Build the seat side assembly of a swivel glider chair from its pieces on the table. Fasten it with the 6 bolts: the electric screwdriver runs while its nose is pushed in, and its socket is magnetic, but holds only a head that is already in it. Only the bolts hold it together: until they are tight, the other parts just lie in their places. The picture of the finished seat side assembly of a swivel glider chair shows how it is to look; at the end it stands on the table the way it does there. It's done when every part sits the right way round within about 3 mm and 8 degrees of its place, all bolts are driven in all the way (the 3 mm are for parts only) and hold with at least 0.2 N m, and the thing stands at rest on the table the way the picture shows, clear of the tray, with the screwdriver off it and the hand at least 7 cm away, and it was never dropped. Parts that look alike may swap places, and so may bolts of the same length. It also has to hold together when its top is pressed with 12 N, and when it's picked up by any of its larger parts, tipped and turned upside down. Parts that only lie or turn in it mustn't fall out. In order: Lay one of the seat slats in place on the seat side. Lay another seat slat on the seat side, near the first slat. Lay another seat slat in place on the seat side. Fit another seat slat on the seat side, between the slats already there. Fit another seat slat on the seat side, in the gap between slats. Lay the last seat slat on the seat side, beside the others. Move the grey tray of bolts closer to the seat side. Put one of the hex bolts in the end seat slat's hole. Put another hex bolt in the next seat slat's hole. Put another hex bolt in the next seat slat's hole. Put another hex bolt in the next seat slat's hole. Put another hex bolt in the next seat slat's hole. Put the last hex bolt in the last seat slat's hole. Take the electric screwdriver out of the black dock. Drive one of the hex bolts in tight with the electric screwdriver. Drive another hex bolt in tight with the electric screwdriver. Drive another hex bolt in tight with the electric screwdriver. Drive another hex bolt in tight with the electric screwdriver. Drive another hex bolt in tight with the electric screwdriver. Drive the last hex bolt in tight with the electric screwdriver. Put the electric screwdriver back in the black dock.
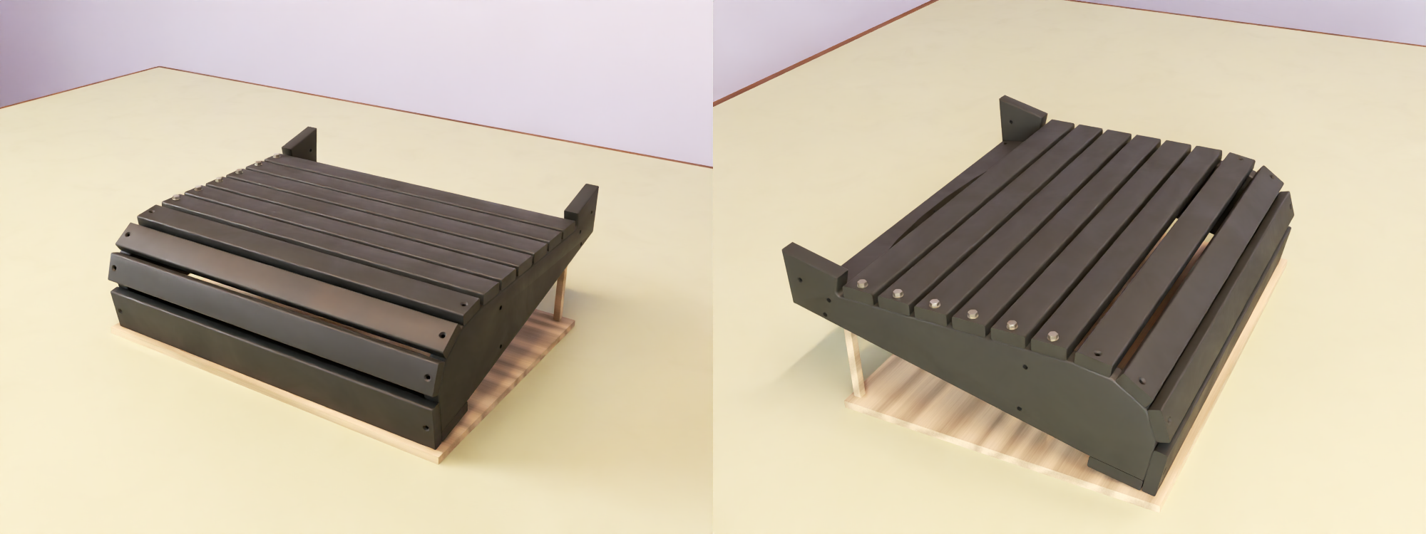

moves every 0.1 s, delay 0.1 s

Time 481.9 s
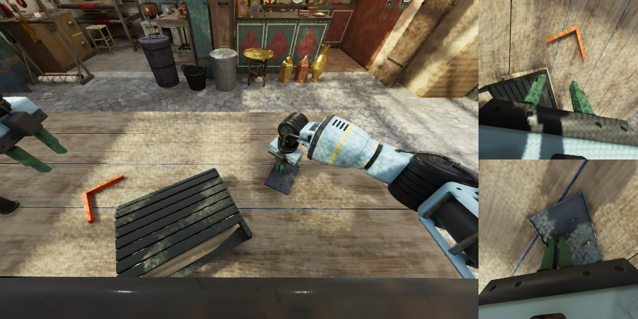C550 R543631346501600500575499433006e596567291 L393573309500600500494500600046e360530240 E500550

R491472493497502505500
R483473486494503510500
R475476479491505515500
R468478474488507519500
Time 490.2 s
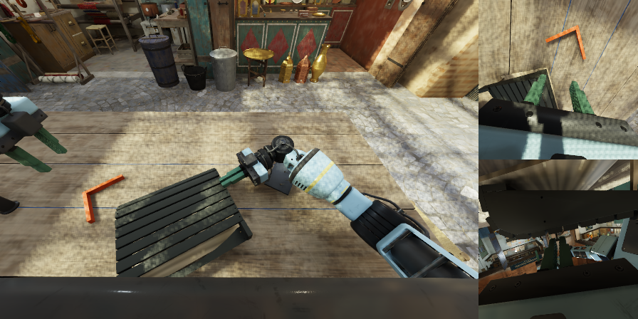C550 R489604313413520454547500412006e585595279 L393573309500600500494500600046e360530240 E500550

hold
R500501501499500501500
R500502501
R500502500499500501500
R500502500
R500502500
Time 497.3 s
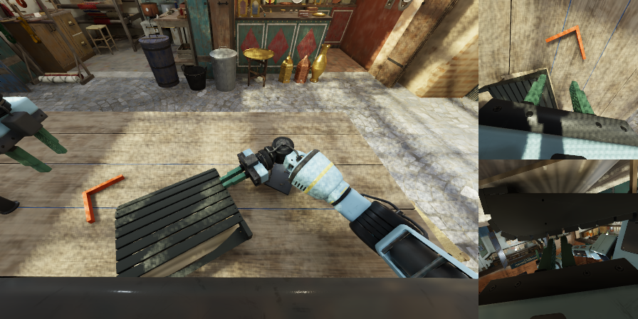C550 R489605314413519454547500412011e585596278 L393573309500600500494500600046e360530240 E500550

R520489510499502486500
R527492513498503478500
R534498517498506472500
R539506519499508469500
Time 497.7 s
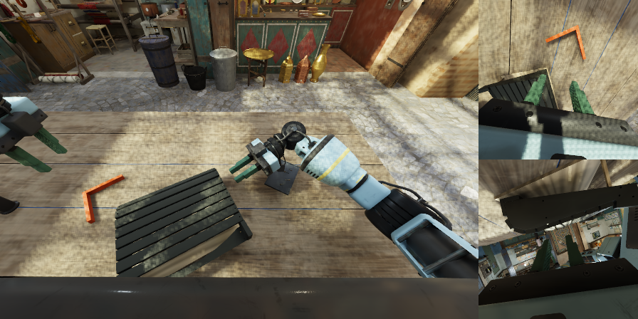C550 R499601319419539457541487410028e591588282 L393573309500600500494500600046e360530240 E500550

R543513519500510467500
R545516520501512467500
R546518521502514468500
R547518521503515468500
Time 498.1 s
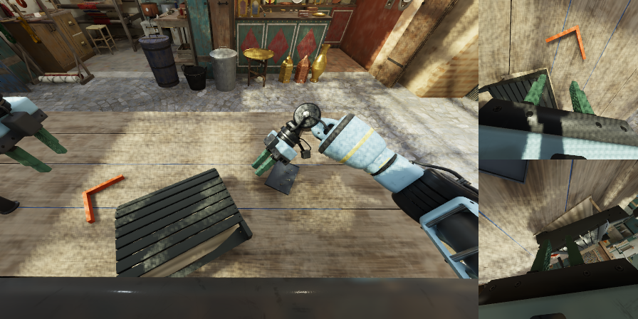C550 R518606327440574469516473405028e600574286 L393573310500600500494500600046e360530240 E500550

R547518520504516469500
R547518521506517470500
R545518520508517472500
R543517519509516474500
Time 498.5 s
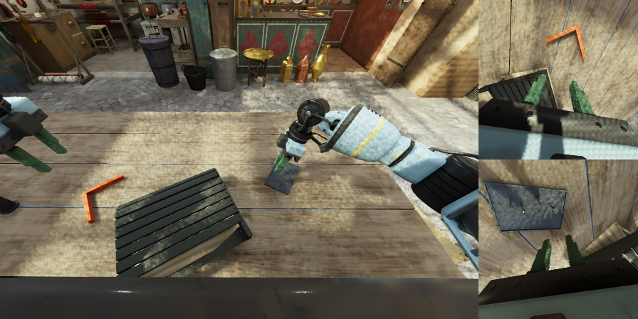C550 R538614336473595486481481404028e605565287 L393573309500600500494500600046e360530240 E500550

R535519515508513479500
R525521511506510485500
R514523506504506492500
R506523503502502497500
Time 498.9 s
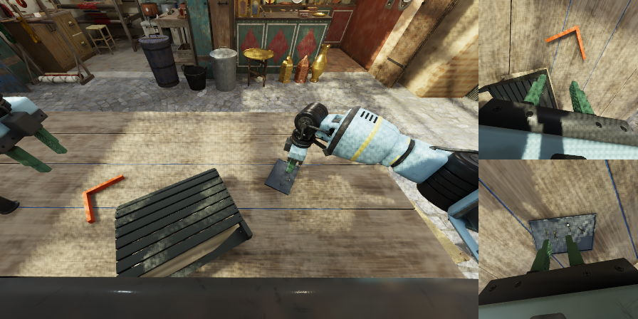C550 R552623342499600499461499408028e606563287 L393573309500600500494500600046e360530240 E500550

R502519501
R501512500500500499500
R500506500
hold
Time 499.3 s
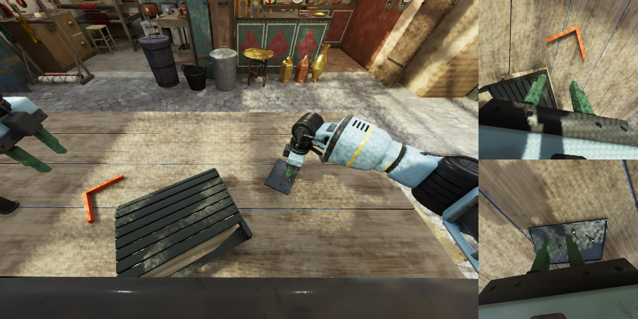C550 R553630342501600500460500408028e605566287 L393573309500600500494500600046e360530240 E500550

hold
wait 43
R500500500500500500485
R498500501
R495501502
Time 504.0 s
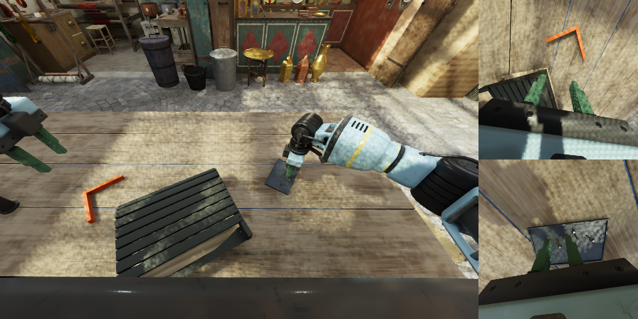C550 R552630342501600500460500408019e605566287 L393573310500600500494500600046e360530240 E500550

R491502504
R489502505
R489502505
R493502504
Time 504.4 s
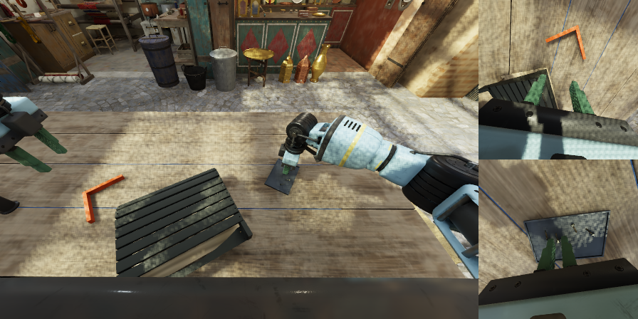C550 R549631344501600500460500408013e602566289 L393573309500600500494500600046e360530240 E500550

R496502502500499501500
hold
hold
hold
hold
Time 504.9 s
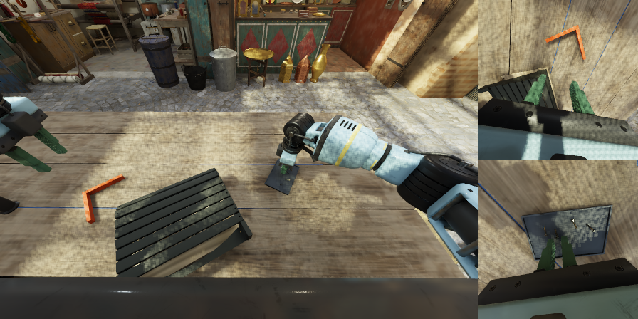C550 R547631345500600500461500408013e600567289 L393573310500600500494500600046e360530240 E500550

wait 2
R500501500
R500502500
R500503500
R500503500
R500503500
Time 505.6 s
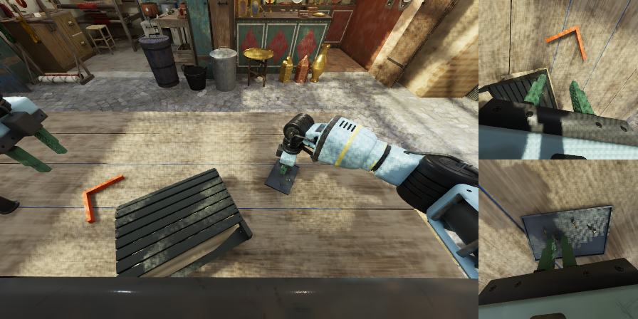C550 R547632345500600500461500408013e599567289 L393573309500600500494500600046e360530240 E500550

R500503500
R500503500
R499502501
R500503501
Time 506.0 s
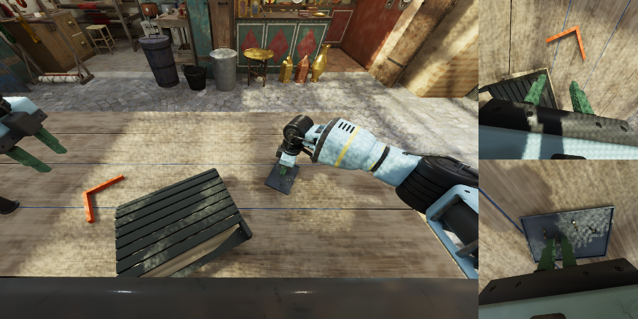C550 R547633345500600500461500408013e599568289 L393573310500600500494500600046e360530240 E500550

R500500500
R500500500
hold
hold
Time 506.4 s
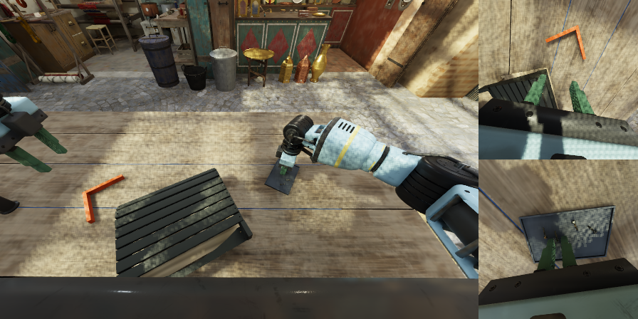C550 R547633345500600500461500408013e599568289 L393573309500600500494500600046e360530240 E500550

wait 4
R500500500500500500487
hold
hold
hold
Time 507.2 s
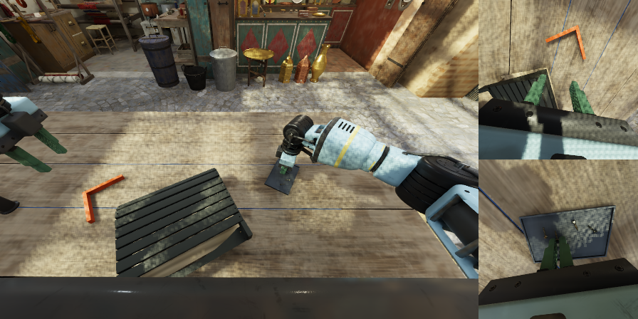C550 R547633345500600500461500408006e599568289 L393573309500600500494500600046e360530240 E500550

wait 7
R500497500
R500494500
R499486500
R499479499
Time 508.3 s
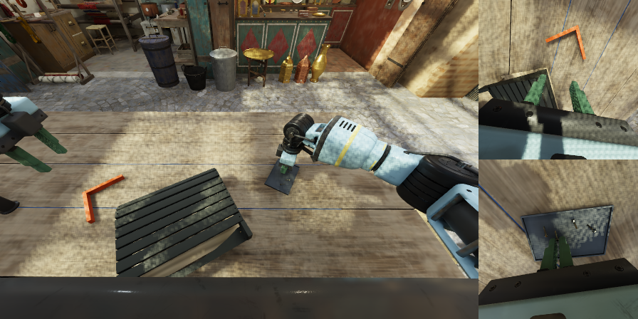C550 R547631345500600500461500408006e599567289 L393573309500600500494500600046e360530240 E500550

R495473496499498503500
R490472490497494506500
R481474482495489512500
R472477475493485517500
